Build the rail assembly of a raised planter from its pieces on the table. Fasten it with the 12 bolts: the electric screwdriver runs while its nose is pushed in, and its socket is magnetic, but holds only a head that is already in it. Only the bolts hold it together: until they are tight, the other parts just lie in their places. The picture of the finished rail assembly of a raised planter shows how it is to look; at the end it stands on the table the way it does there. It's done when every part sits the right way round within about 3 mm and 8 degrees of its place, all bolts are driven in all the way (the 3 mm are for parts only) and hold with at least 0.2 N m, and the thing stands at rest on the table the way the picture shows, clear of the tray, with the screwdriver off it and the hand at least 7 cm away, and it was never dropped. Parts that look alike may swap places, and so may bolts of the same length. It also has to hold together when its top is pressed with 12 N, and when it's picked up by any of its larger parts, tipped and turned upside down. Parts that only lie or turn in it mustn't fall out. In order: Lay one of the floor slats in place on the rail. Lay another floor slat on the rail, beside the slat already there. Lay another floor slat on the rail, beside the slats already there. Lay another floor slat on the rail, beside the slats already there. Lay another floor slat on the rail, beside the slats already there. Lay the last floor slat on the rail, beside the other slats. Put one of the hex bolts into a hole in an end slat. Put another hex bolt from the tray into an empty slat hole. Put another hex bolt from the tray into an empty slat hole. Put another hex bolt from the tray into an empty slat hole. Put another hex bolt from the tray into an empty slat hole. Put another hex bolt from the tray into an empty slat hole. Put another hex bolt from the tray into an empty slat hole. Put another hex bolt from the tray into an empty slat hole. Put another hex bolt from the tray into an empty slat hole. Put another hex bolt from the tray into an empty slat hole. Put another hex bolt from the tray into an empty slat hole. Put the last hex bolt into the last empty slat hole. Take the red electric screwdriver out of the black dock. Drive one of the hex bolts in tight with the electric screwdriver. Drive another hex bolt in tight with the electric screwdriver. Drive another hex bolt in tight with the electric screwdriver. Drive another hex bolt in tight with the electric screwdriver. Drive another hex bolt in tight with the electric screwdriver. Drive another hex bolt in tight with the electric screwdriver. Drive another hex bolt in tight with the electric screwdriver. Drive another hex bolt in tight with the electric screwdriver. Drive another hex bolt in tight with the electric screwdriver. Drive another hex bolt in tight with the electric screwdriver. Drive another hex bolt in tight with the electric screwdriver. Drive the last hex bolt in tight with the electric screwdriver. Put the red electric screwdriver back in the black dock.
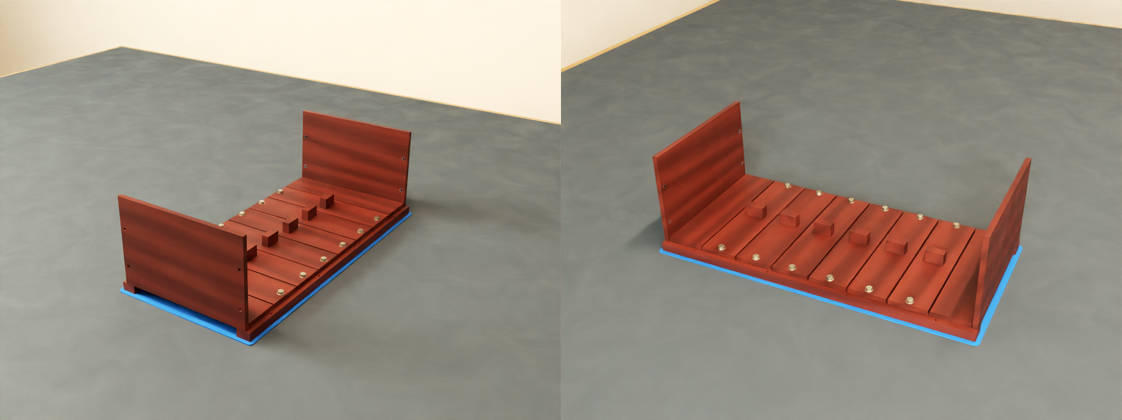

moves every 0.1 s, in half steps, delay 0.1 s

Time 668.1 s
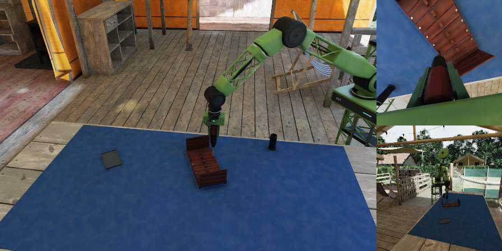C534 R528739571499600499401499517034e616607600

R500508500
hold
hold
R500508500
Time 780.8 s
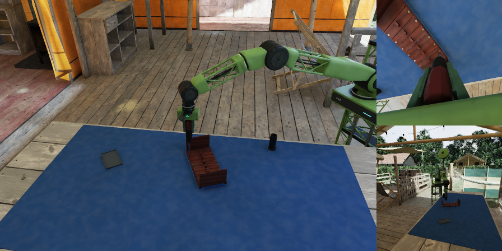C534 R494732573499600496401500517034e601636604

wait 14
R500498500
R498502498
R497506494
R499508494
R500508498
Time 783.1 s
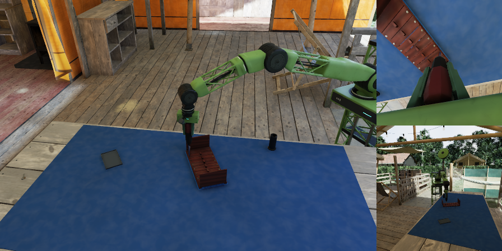C534 R494737572499600496401500517034e601640603

R500508500
hold
R500508500
hold
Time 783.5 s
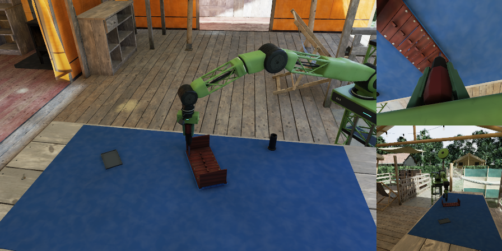C534 R494737572499600497401500517034e600640603

hold
R500504500
R500506500
hold
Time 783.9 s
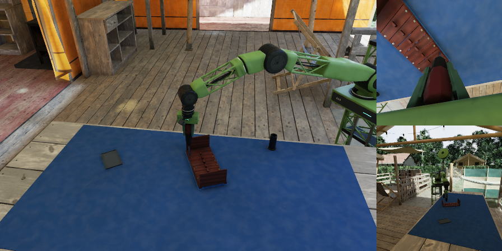C534 R494737572499600496401500517034e600640603

R500506500
R500506500
R500508500
hold
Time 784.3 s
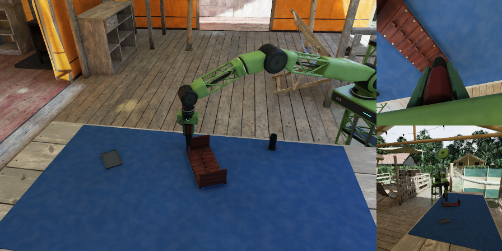C534 R494738572499600496401500517034e600640603

hold
hold
R500508500
hold
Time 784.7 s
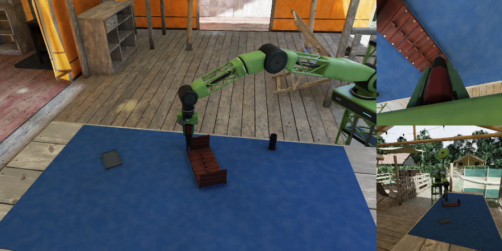C534 R494738572499600496401500517034e600640603

R500508502
R500508502
hold
R500508500
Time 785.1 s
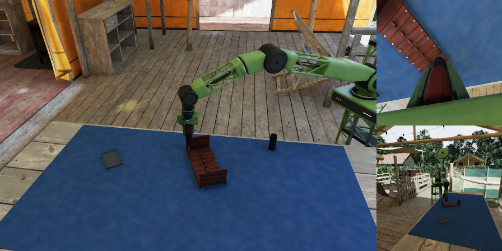C534 R494738572499600496401500517034e600640603

hold
R500510500
hold
hold
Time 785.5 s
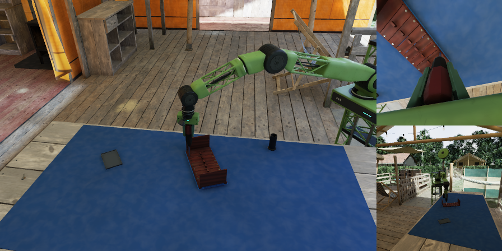C534 R494738572499600496401500517034e600641603

R500508502
hold
R500510502
R500512500
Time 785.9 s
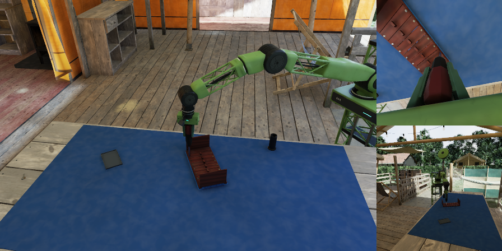C534 R494739572499600496401500517034e600641603

R500508500
hold
hold
R500510502
